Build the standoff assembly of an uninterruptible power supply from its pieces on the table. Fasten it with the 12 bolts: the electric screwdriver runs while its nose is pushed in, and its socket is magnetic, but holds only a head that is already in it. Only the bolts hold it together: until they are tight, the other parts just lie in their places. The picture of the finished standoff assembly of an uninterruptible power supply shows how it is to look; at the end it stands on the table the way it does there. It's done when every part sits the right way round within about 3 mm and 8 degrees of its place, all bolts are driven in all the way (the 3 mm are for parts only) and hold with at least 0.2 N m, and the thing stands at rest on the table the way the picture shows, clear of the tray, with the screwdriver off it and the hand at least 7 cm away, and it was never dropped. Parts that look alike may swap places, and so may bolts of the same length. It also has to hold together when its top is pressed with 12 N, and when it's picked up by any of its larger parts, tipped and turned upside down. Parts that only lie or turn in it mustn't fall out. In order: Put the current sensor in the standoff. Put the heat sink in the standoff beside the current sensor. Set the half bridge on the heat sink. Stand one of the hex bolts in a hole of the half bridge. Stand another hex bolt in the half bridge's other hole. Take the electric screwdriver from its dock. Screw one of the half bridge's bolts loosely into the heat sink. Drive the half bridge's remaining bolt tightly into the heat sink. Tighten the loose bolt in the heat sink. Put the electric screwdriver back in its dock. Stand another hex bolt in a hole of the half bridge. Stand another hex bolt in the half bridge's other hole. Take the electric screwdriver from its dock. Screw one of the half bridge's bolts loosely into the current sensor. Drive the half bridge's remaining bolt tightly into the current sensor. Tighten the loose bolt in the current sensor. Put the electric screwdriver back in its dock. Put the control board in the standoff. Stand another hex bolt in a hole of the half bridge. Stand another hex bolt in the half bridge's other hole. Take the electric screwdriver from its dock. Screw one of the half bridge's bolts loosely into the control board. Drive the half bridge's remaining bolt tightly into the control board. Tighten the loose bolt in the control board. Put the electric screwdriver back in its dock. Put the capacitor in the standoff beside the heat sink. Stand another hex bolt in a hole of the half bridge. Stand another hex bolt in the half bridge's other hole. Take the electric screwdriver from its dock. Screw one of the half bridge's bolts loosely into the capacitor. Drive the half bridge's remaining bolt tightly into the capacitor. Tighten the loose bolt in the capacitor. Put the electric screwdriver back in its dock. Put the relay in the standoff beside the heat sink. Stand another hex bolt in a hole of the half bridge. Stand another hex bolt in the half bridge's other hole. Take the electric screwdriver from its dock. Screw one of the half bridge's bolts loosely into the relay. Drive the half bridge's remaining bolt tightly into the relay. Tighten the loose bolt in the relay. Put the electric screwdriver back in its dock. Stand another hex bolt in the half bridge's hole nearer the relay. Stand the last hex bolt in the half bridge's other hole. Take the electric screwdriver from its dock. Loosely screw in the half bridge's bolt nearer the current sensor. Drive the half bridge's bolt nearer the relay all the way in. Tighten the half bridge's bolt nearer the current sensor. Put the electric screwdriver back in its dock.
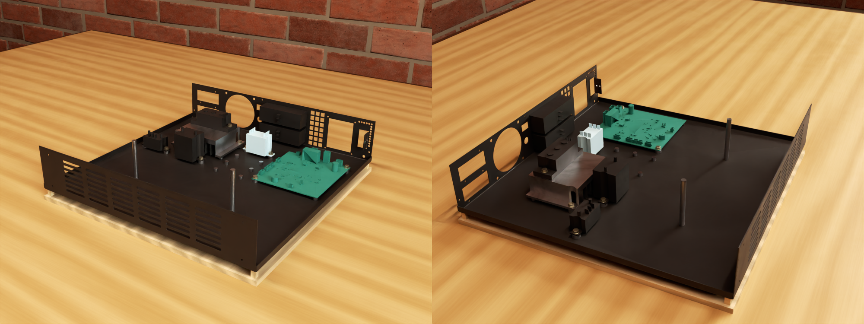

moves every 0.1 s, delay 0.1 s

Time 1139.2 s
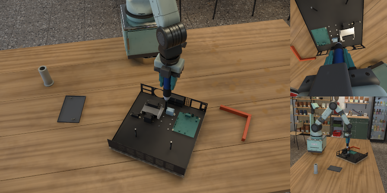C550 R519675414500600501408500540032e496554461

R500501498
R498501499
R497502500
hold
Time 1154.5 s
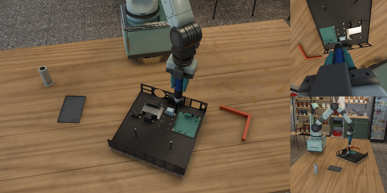C550 R529672409500600501408499540032e501555459

R499503501
R499502501
R499501501
R499501501
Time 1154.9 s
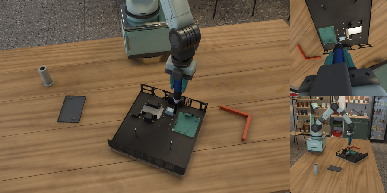C550 R528674410500600501408499540032e501556459

R499501500
R499500500
R499500500
R500501500
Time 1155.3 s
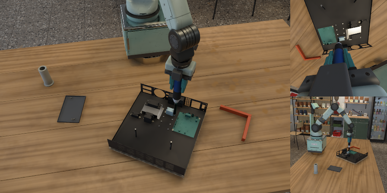C550 R528674410500600501408499540032e501556459

R500502500
R500501500
R499502501
hold
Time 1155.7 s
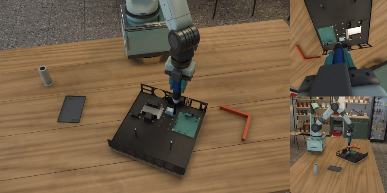C550 R528675410500600501408499540032e501556458

R499501500
R499500499
R500500498
R501500498
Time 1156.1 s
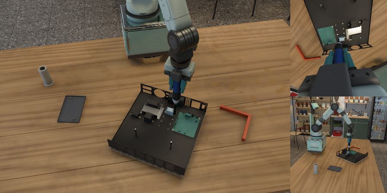C550 R528675410500600501408500540032e501557458

R502500500
R502500501
R502500502
R501500502
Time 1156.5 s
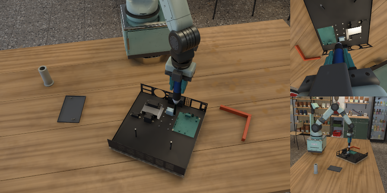C550 R528675410499600502408499540032e502557458

R499500502
R498500501
R499500500
R500500499
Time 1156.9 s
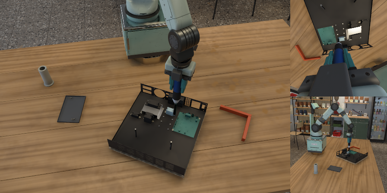C550 R528675411500600500408500540032e501556459

hold
R500502500
R500504500
R500505500
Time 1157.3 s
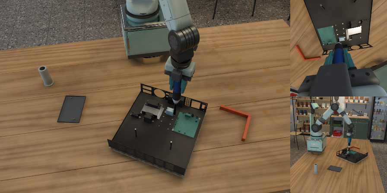C550 R528675410500600501408499540032e501556458

R500505500
hold
hold
hold
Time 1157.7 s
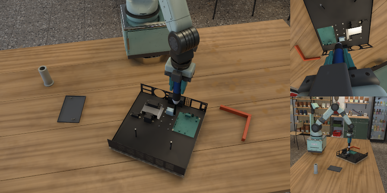C550 R528676410500600501408499540032e502557458

hold
R500504500
hold
hold
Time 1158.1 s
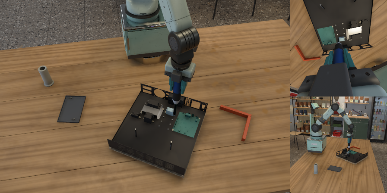C550 R528676410500600501408499540032e502557457

hold
hold
hold
hold
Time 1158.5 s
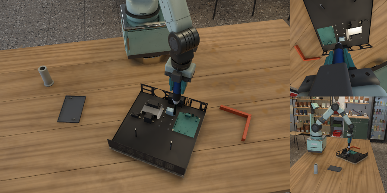C550 R528677410500600501408499540032e502557457

R500504500
hold
hold
hold
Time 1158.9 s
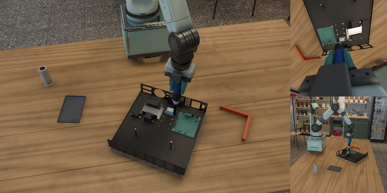C550 R528677410500600501408499540032e502557457

hold
hold
hold
hold
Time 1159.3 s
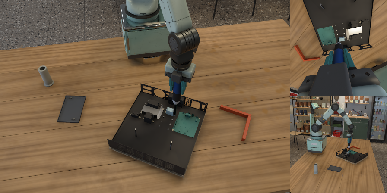C550 R528677410500600501408499540032e502557457

hold
R500503500
hold
hold
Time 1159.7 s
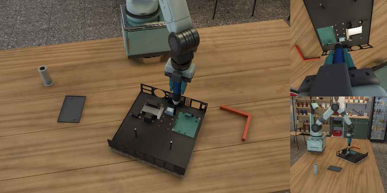C550 R528677410500600501408499539032e502557457

hold
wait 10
R500502500
R500500500
R500498500
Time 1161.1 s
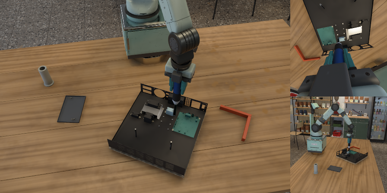C550 R528677410500600501408499540032e502557457

R500497500
R500496500
R501494500
R502492499e497498502
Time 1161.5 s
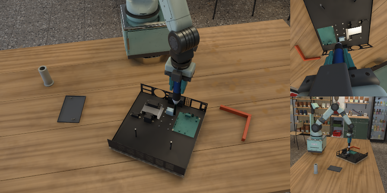C550 R528676410500600501408499540032e502557458

R503492498
R502489499
R501487500
R501486499
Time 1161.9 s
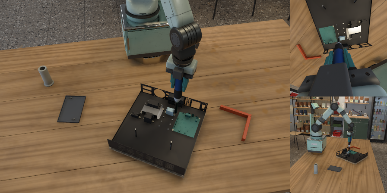C550 R529672410500600501408499540032e501556459

R500486500
R496484501500501500500
R487482504500502500500
R472484510500504500500
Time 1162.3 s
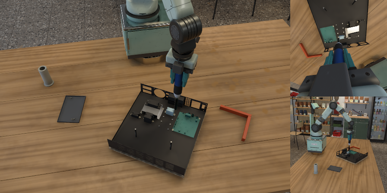C550 R528665410500600501409499541032e500553463

R461488515500505500500
R455491516500506500500
R452492517500507500500
R453492517500507500500
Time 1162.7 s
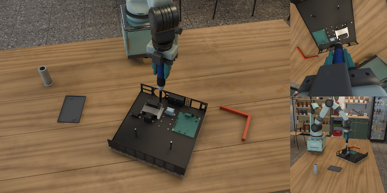C550 R510660417500600501412500548032e493547472

R453492518500506501500
R453493517501506501500
R451493517501507500500
R452493517500507500500
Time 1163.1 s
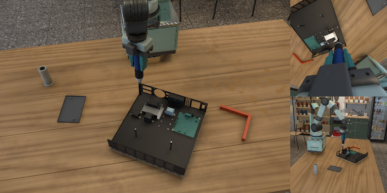C550 R489658424500600502418499557032e487542481

R453492517500507501500
R452492517500507501500
R452492517500506500500
R452492517500506500500
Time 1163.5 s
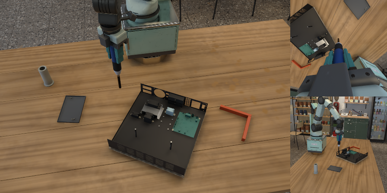C550 R468655432500600501424500565032e482540488

R452493517500507500500
R453494517500507500500e485500508
R452493517500507500500
R453493517500506501500
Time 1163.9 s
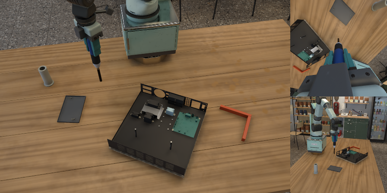C550 R447652440501600501431500572032e477540493

R452493517500506501500
R452493517501507500500
R451492517501507500500
R452493517500507500500
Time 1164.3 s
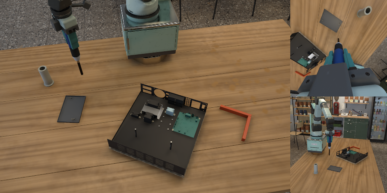C550 R426649447501600501439500579032e471541494

R453493517499507501500
R452494518500507501500
R453493517500506500500
R454493516500506500500
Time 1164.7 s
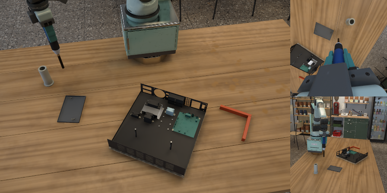C550 R405646455501600501447500585032e462544494

R455493516500506501500
R458495516500506500500
R463499514500505500500
R474507509500504501500
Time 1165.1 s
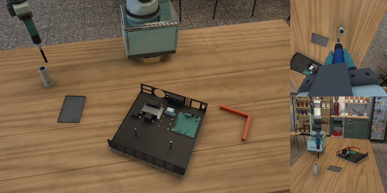C550 R386644462502600501455500589032e452549494

R482514506500503501500e484510500
R490518503
R495520502
R498520501
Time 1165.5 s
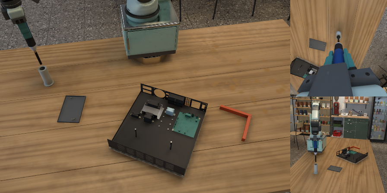C550 R379651464501600501458500591032e444553493

R499520501
R500520500
R500520500
R500520500
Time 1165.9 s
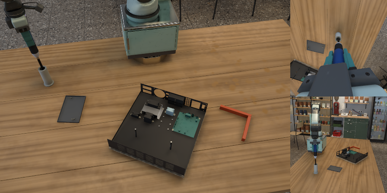C550 R379661464501600501458500591032e441556491

R500520500
R500520500
R500521500
R500520500
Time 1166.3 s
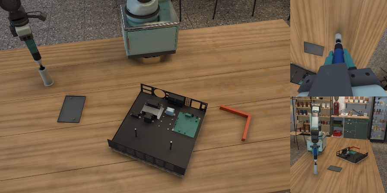C550 R379670464501600501458500591032e437560490

R500518499
R500513499500501500500
R501510500
R500509500500500500500
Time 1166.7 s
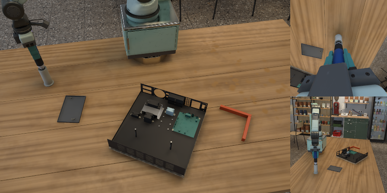C550 R379678464501600501459500591032e434564488

R500507500
R500503500
hold
hold
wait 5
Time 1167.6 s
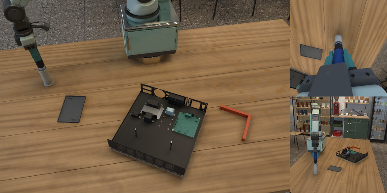C550 R378680464501600501458500591032e433565487

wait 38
R500501500500500500526
hold
hold
hold
hold
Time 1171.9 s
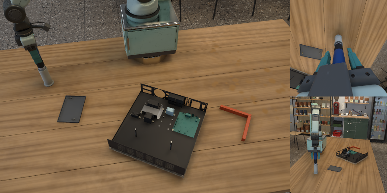C550 R379680464501600501458499591058e433566487

hold
R500499500
R500495500
R500487500
R500476500
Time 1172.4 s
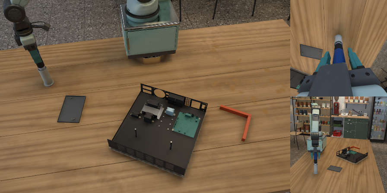C550 R379679464501600501458500591058e433565487

R500465500
R500456499
R504457494500501502500
R514477481500504509500
